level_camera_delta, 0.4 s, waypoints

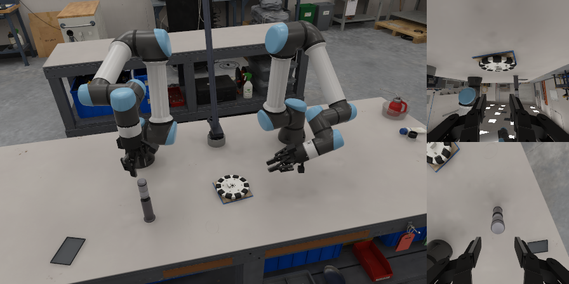R -299 684 867, 0 100 0, -32 0 -95, 57. L 225 819 1025, -89 45 1, -1 0 -100, 40. Camera 958, -2 56 83, 100 4 0

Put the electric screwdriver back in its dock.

done
